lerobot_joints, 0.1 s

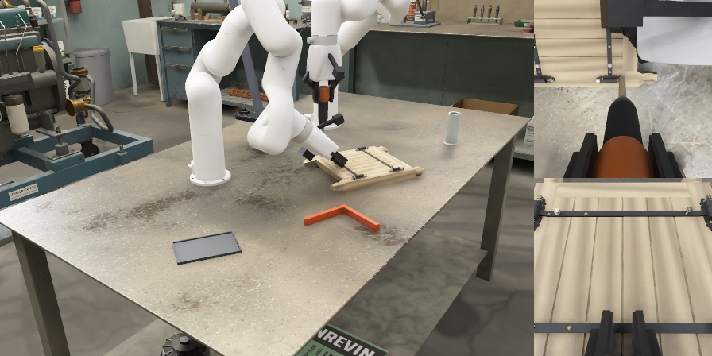R joints 51 32 -38 162 -48 -69 9, 374 -96 58, 38 65 -66, 86 -51 0, 14. L joints 152 -44 -75 118 -43 79 -119, 290 -49 235, 0 -1 -100, -51 -86 1, 37. Camera 1088 -1303 596, -58 71 -39, 78 62 -3
{"right_j1.pos": 51.0, "right_j2.pos": 32.2, "right_j3.pos": -38.4, "right_j4.pos": 162.2, "right_j5.pos": -48.0, "right_j6.pos": -68.5, "right_j7.pos": 9.0, "right_grip.pos": 16, "left_j1.pos": 151.9, "left_j2.pos": -44.1, "left_j3.pos": -74.8, "left_j4.pos": 118.5, "left_j5.pos": -42.9, "left_j6.pos": 79.2, "left_j7.pos": -118.6, "left_grip.pos": 42}

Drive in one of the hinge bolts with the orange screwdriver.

{"right_j1.pos": 51.0, "right_j2.pos": 32.9, "right_j3.pos": -38.1, "right_j4.pos": 162.0, "right_j5.pos": -47.7, "right_j6.pos": -68.4, "right_j7.pos": 9.1, "right_grip.pos": 16, "left_j1.pos": 151.1, "left_j2.pos": -44.2, "left_j3.pos": -73.9, "left_j4.pos": 119.2, "left_j5.pos": -42.9, "left_j6.pos": 79.1, "left_j7.pos": -118.3, "left_grip.pos": 0}
